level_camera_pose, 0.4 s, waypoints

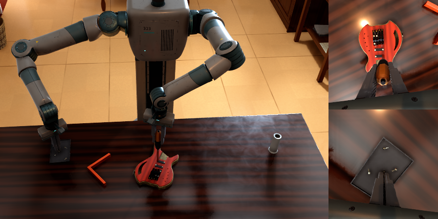R -493 1532 1311, 0 100 0, -81 0 -59, 2. L 7 1367 1233, -1 100 -1, -97 0 25, 27. Base. Camera 1547, 2 69 72, 100 -3 0
R377883578500600500419500441002 L502842558499600499403500525027 B500500500

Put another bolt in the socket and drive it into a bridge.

R380878577504600499422503437000 L501837558497600500403497525000
